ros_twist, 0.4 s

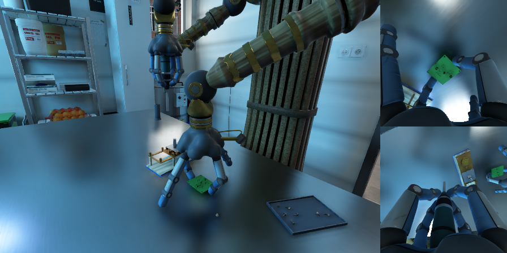R 579 -137 287, -1 -2 -100, 86 51 -2, 26, tips 0 -22 176, 23 0 175, 1 24 176, -23 0 176. L 647 180 20, -5 0 -100, -7 100 0, 65, tips 0 43 178, 134 0 167, 0 -42 178, -135 0 167. Base. Camera 945 519 345, -57 -76 -32, -80 60 1

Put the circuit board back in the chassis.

right_twist: {linear: {x: 0.000, y: 0.000, z: 0.000}, angular: {x: 0.00, y: 0.00, z: 0.00}}
right_gripper: {position: 0.011}
right_thumb: {thumb_x: 0.000, thumb_y: 0.000, thumb_z: 0.000}
right_index: {index_x: 0.000, index_y: 0.000, index_z: 0.000}
right_middle: {middle_x: 0.000, middle_y: 0.000, middle_z: 0.000}
right_ring: {ring_x: 0.000, ring_y: 0.000, ring_z: 0.000}
left_twist: {linear: {x: 0.002, y: -0.004, z: 0.066}, angular: {x: 0.00, y: 0.00, z: 0.00}}
left_gripper: {position: 0.061}
left_thumb: {thumb_x: 0.000, thumb_y: 0.000, thumb_z: 0.000}
left_index: {index_x: 0.000, index_y: 0.000, index_z: 0.000}
left_middle: {middle_x: 0.000, middle_y: 0.000, middle_z: 0.000}
left_ring: {ring_x: 0.000, ring_y: 0.000, ring_z: 0.000}
cmd_vel: {linear: {x: 0.000, y: 0.000}, angular: {z: 0.000}}
